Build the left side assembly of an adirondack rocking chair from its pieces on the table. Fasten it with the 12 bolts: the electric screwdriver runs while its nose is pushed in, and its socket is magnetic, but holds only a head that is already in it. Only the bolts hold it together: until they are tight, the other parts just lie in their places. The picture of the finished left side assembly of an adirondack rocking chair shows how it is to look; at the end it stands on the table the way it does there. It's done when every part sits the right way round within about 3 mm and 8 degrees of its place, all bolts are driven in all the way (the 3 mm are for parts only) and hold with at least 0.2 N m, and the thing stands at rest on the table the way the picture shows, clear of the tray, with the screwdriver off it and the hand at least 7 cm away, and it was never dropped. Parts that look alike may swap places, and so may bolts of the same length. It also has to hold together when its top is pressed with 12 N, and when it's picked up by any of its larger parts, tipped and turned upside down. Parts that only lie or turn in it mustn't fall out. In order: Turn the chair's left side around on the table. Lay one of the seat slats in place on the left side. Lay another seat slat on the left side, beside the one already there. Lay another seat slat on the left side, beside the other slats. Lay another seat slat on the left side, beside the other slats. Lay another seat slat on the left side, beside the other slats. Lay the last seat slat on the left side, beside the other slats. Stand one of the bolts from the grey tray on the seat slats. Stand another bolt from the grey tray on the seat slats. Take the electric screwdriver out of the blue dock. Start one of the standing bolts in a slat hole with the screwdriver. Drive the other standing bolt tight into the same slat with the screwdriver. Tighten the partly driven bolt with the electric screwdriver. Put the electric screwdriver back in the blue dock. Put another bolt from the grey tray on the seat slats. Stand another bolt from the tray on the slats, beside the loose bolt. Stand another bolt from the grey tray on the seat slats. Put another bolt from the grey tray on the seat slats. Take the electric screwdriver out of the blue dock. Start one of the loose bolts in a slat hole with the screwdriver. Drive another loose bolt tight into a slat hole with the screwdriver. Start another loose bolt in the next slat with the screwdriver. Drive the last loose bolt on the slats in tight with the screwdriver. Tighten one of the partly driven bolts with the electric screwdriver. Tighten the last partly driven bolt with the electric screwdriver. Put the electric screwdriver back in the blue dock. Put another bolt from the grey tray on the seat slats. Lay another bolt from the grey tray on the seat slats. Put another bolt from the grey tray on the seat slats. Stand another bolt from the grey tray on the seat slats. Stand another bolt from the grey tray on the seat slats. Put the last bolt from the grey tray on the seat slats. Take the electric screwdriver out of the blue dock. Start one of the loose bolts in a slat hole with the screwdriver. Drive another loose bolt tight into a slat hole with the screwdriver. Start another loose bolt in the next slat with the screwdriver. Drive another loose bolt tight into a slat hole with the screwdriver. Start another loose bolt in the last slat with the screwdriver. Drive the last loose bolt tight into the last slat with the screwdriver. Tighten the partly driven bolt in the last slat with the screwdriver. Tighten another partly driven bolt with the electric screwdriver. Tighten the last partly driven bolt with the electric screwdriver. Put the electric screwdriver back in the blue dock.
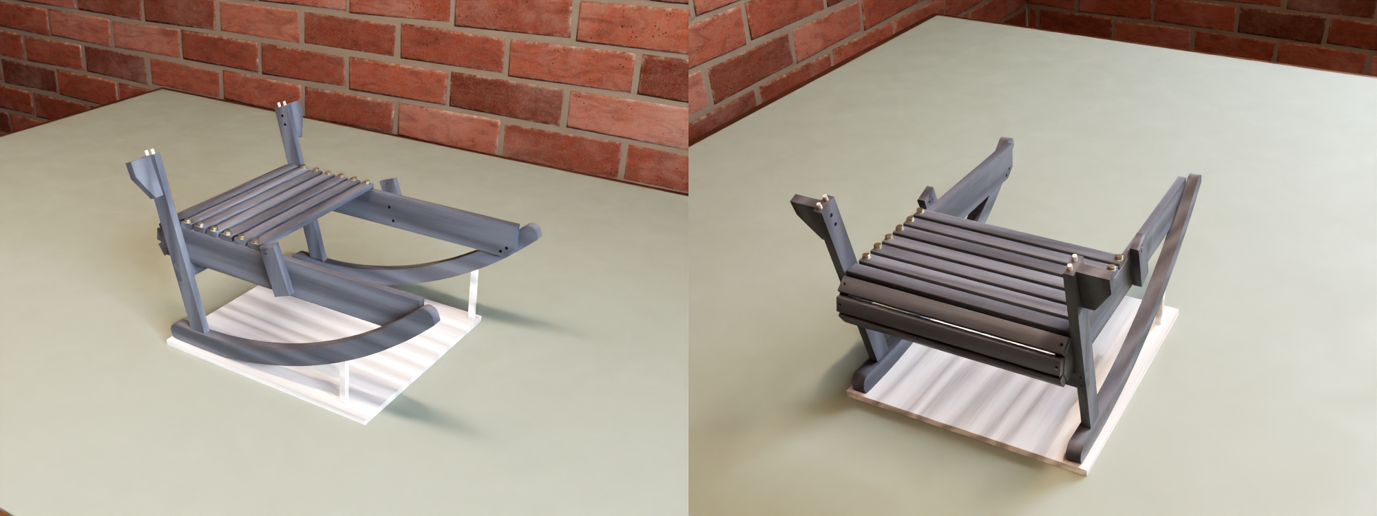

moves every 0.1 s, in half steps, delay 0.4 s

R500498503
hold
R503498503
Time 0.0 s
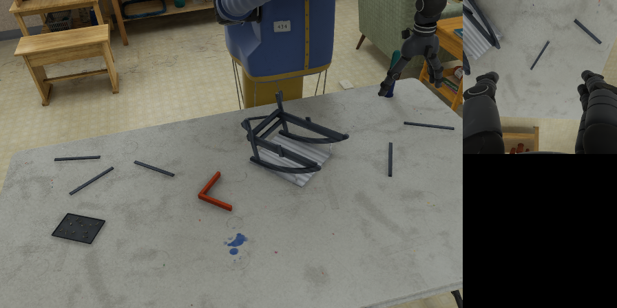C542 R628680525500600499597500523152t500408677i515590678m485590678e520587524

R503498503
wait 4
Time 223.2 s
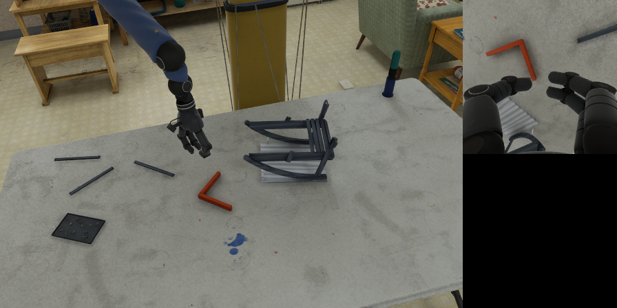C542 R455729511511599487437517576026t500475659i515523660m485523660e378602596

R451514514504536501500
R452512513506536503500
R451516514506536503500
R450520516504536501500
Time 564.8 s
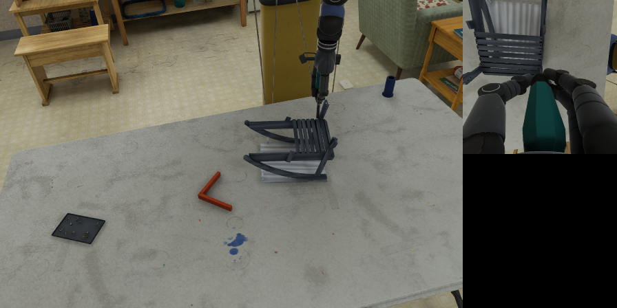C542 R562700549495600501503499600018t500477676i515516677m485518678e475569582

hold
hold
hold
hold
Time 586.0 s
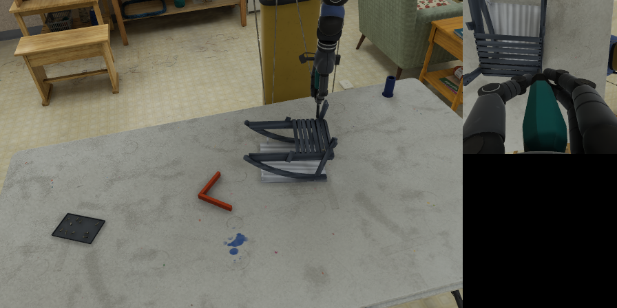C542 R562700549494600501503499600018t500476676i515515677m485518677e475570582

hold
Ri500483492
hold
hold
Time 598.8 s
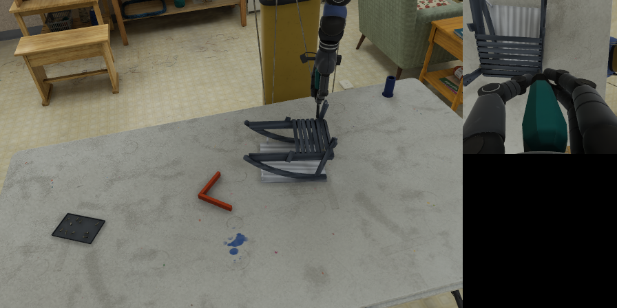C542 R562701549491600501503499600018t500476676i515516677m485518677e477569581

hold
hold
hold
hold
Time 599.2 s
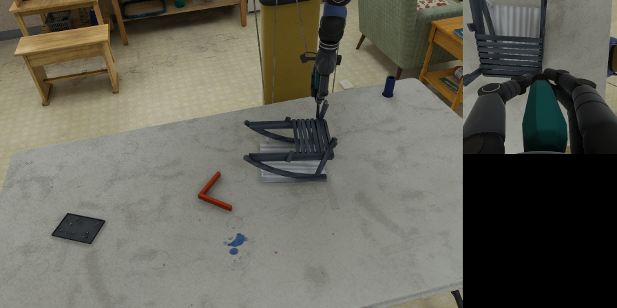C542 R562701549491600501503499600018t500476676i515516677m485518677e477569581

hold
hold
hold
hold
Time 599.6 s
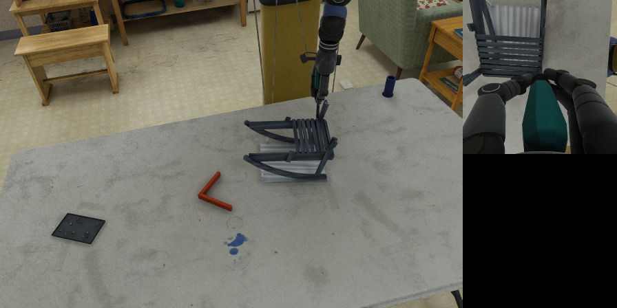C542 R562701549491600501503499600018t500476676i515516677m485518677e477569581

hold
hold
hold
hold
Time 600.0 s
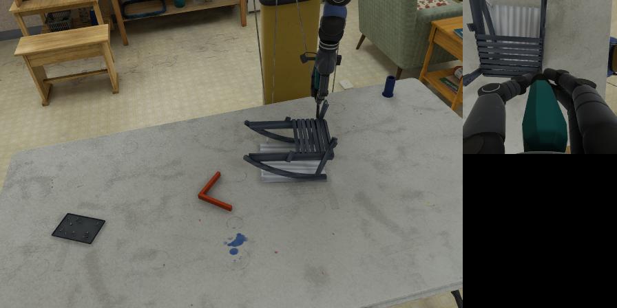C542 R562701549491600501503499600018t500476676i515516677m485518677e477569581

hold
hold
hold
hold
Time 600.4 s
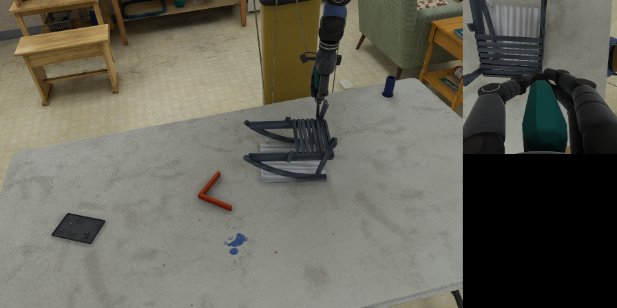C542 R562701549491600501503499600018t500476676i515516677m485518677e477569581

hold
hold
hold
hold
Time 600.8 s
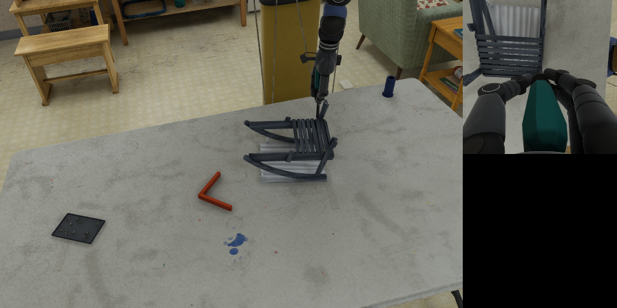C542 R562701549491600501503499600018t500476676i515516677m485518677e477569581

hold
hold
hold
hold
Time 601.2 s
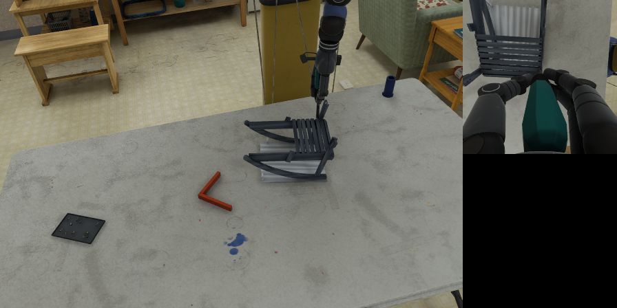C542 R562701549491600501503499600018t500476676i515516677m485518677e477569581

hold
hold
hold
hold
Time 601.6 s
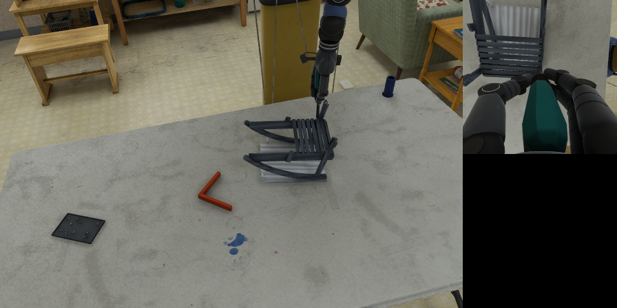C542 R562701549491600501503499600018t500476676i515516677m485518677e477569581

hold
hold
Rm500483493
hold
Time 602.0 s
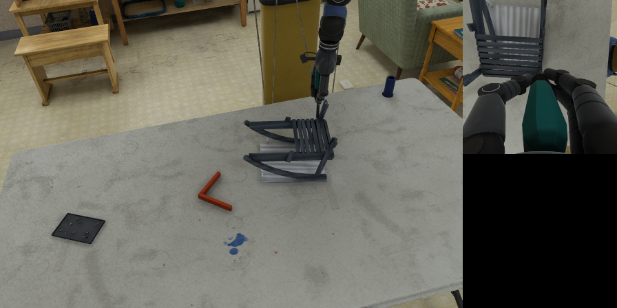C542 R562701549491600501503499600018t500476676i515516677m485518677e477569581

Ri500484493
hold
hold
hold
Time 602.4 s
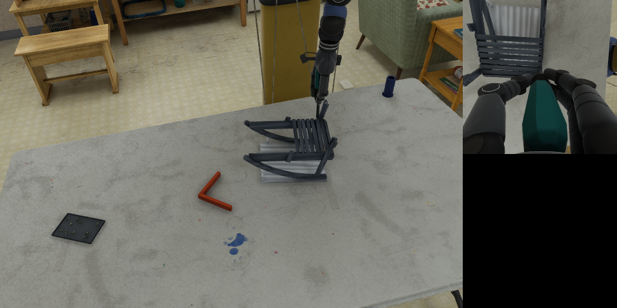C542 R562701549491600501503499600018t500476676i515516677m485518677e477569581

hold
hold
hold
hold
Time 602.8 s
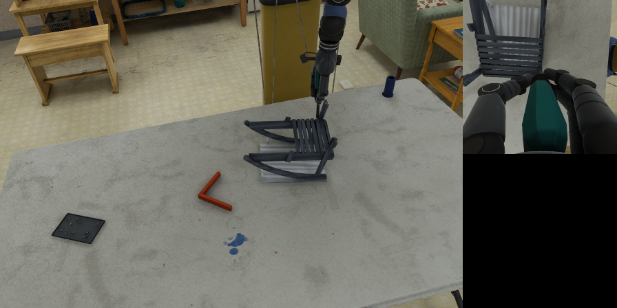C542 R562701549491600501503499600018t500476676i515516677m485518677e477569581

hold
hold
hold
hold
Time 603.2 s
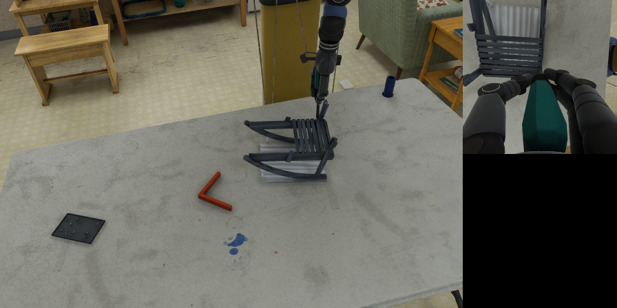C542 R562701549491600501503499600018t500476676i515516677m485518677e477569581

hold
hold
hold
hold
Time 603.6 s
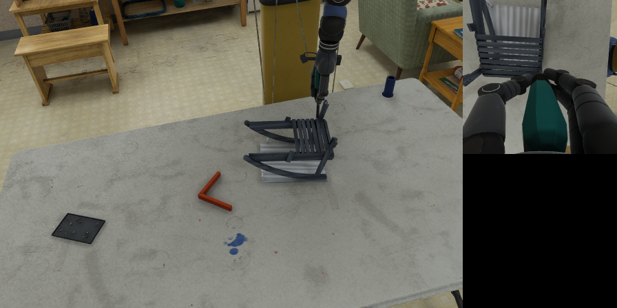C542 R562701549491600501503499600018t500476676i515516677m485518677e477569581

hold
hold
hold
hold
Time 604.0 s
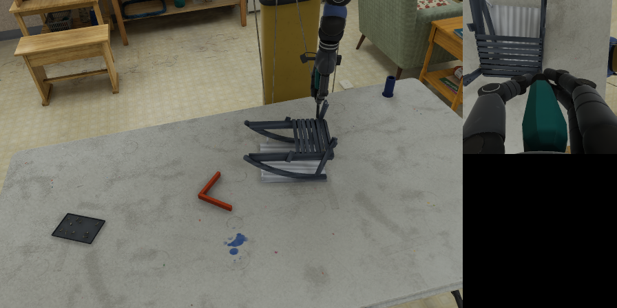C542 R562701549491600501503499600018t500476676i515516677m485518677e477569581

hold
hold
hold
hold
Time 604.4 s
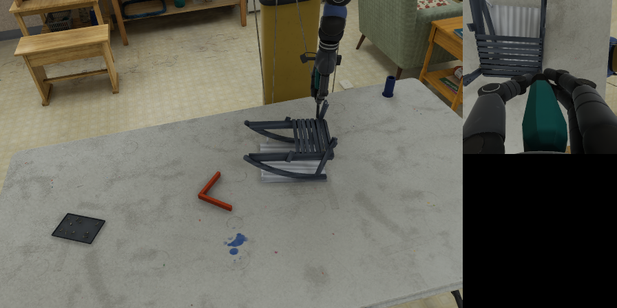C542 R562701549491600501503499600018t500476676i515516677m485518677e477569581

hold
hold
hold
hold
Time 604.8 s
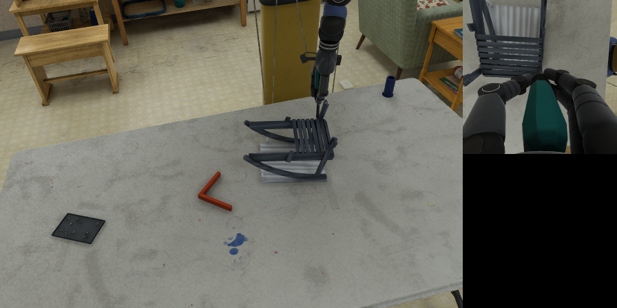C542 R562701549491600501503499600018t500476676i515516677m485518677e477569581

hold
hold
hold
hold
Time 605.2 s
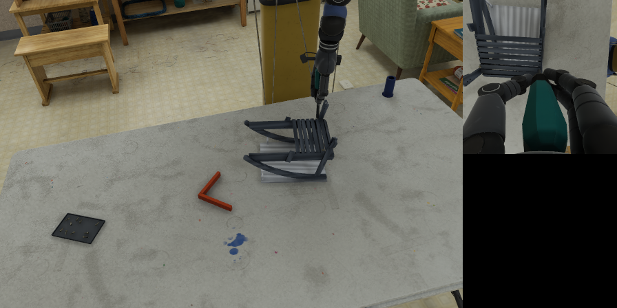C542 R562701549491600501503499600018t500476676i515516677m485518677e477569581

hold
hold
hold
hold
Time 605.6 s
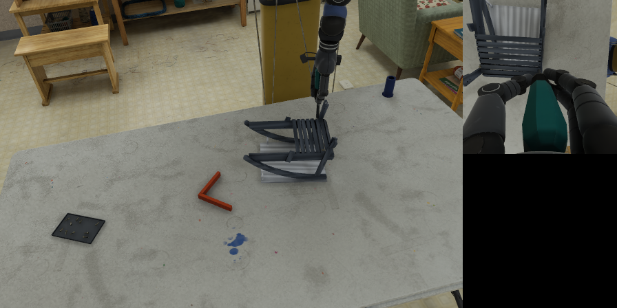C542 R562701549491600501503499600018t500476676i515516677m485518677e477569581

hold
hold
hold
hold
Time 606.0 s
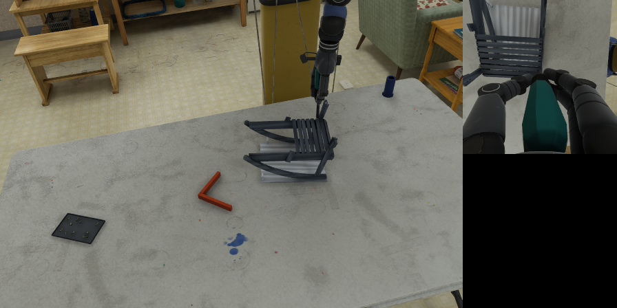C542 R562701549491600501503499600018t500476676i515516677m485518677e477569581

hold
hold
hold
hold
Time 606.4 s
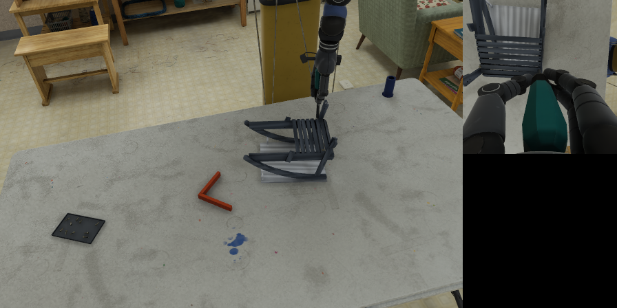C542 R562701549491600501503499600018t500476676i515516677m485518677e477569581

hold
hold
hold
hold
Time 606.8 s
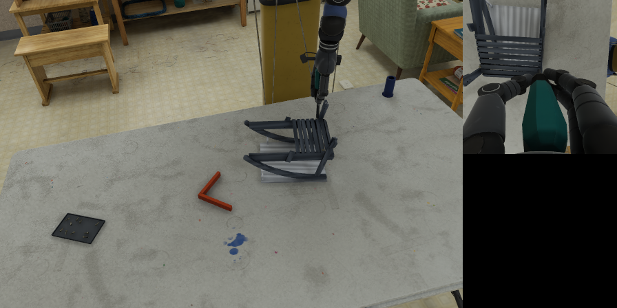C542 R562701549491600501503499600018t500476676i515516677m485518677e477569581

hold
hold
hold
hold
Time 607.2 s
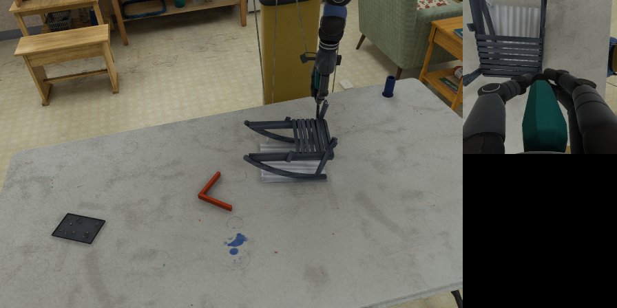C542 R562701549491600501503499600018t500476676i515516677m485518677e477569581

hold
hold
hold
hold
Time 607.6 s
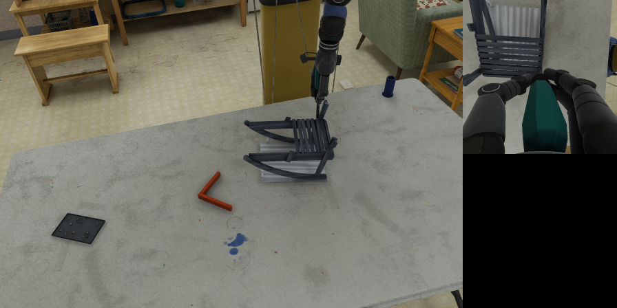C542 R562701549491600501503499600018t500476676i515516677m485518677e477569581

hold
hold
hold
hold
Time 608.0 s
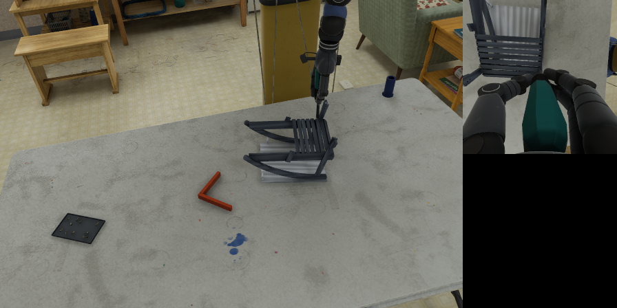C542 R562701549491600501503499600018t500476676i515516677m485518677e477569581

hold
hold
hold
hold
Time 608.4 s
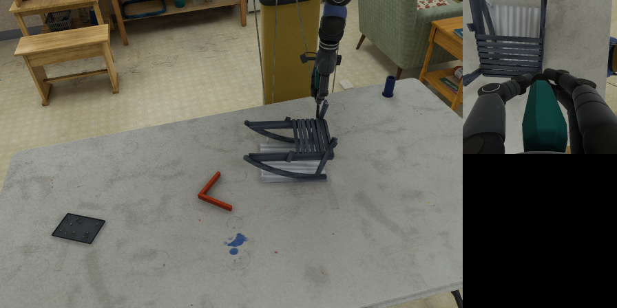C542 R562701549491600501503499600018t500476676i515516677m485518677e477569581

hold
hold
hold
hold
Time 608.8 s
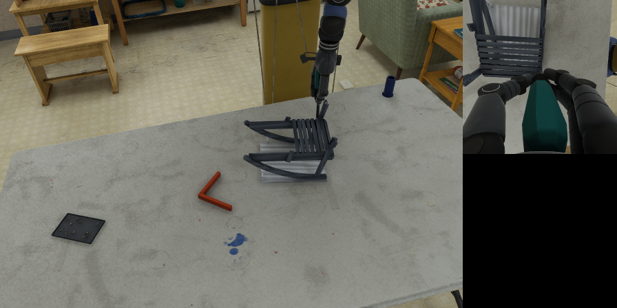C542 R562701549491600501503499600018t500476676i515516677m485518677e477569581

hold
hold
hold
hold
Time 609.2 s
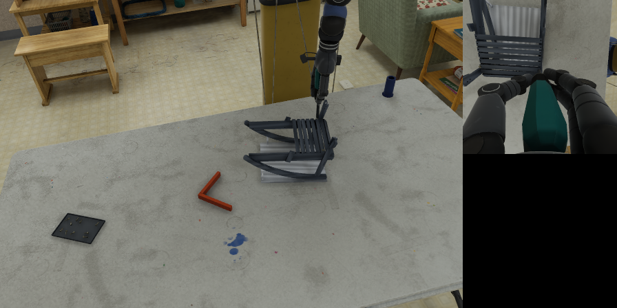C542 R562701549491600501503499600018t500476676i515516677m485518677e477569581

hold
hold
hold
hold
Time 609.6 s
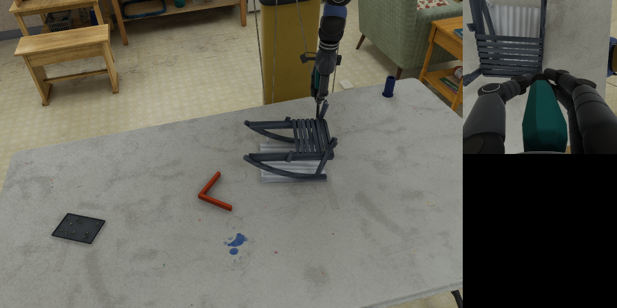C542 R562701549491600501503499600018t500476676i515516677m485518677e477569581

hold
hold
hold
hold
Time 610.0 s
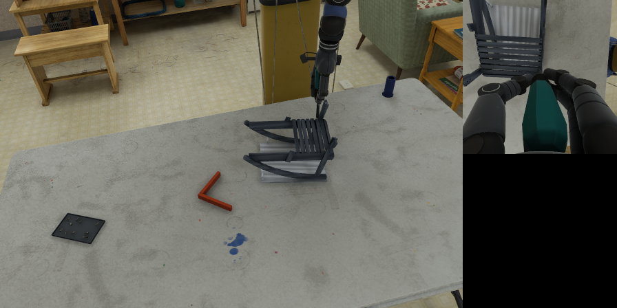C542 R562701549491600501503499600018t500476676i515516677m485518677e477569581

hold
hold
hold
hold
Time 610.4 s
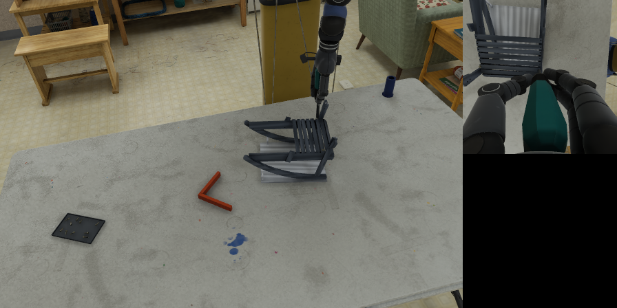C542 R562701549491600501503499600018t500476676i515516677m485518677e477569581

hold
hold
hold
hold
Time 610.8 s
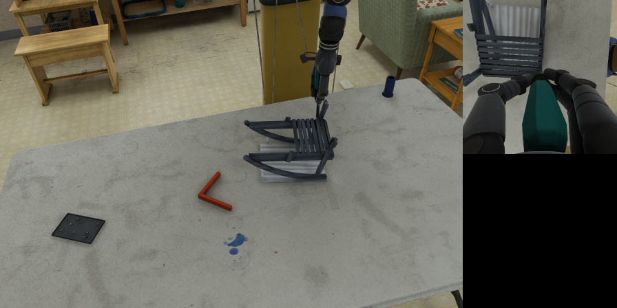C542 R562701549491600501503499600018t500476676i515516677m485518677e477569581

hold
hold
hold
hold
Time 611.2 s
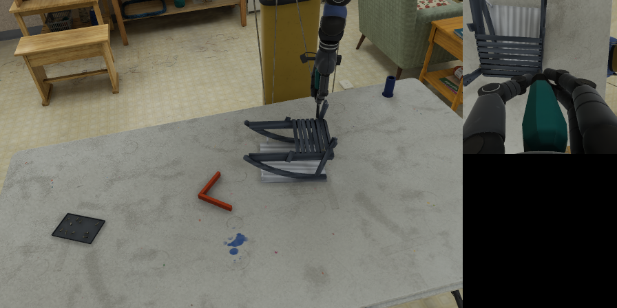C542 R562701549491600501503499600018t500476676i515516677m485518677e477569581

hold
hold
hold
hold
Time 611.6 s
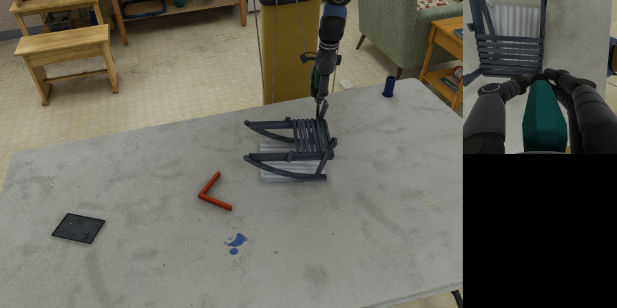C542 R562701549491600501503499600018t500476676i515516677m485518677e477569581

hold
hold
hold
hold
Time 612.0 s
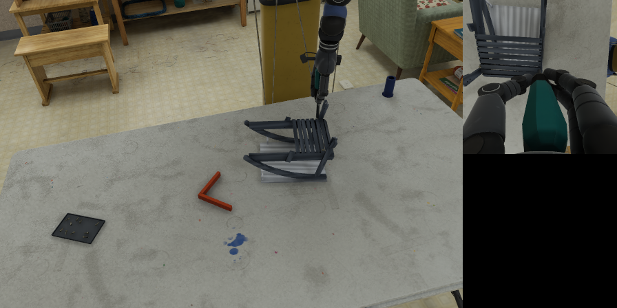C542 R562701549491600501503499600018t500476676i515516677m485518677e477569581

hold
hold
hold
hold
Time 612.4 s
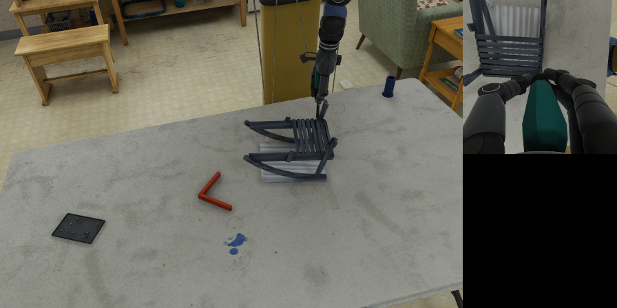C542 R562701549491600501503499600018t500476676i515516677m485518677e477569581

hold
hold
hold
hold
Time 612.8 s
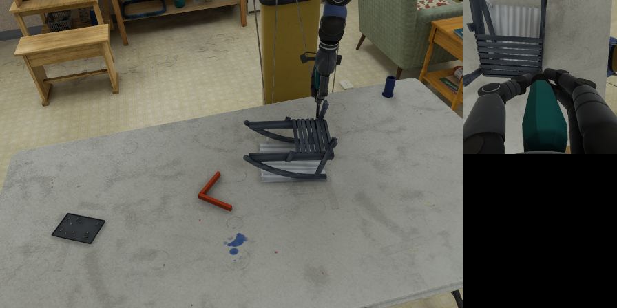C542 R562701549491600501503499600018t500476676i515516677m485518677e477569581

hold
hold
hold
hold
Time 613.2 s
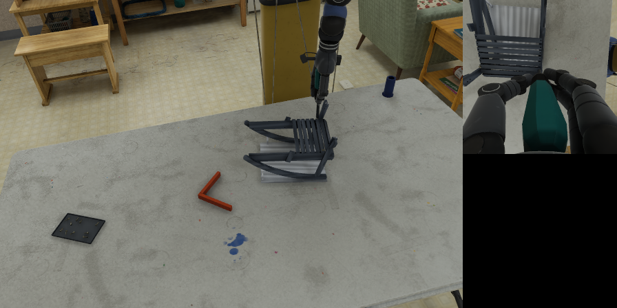C542 R562701549491600501503499600018t500476676i515516677m485518677e477569581

hold
hold
hold
hold
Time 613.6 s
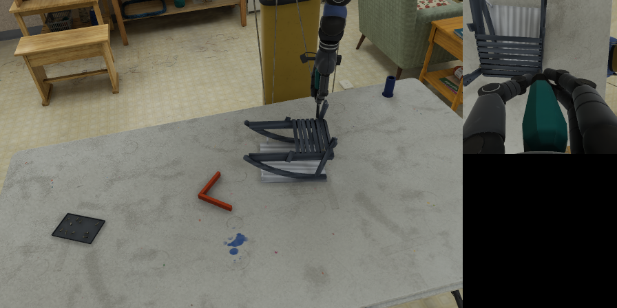C542 R562701549491600501503499600018t500476676i515516677m485518677e477569581

hold
hold
R502498504
R502496504
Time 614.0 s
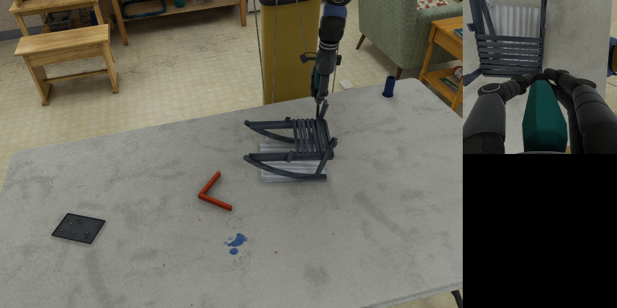C542 R562701549491600501503499600018t500476676i515516677m485518677e477569581

R503494503
R501492501
hold
hold
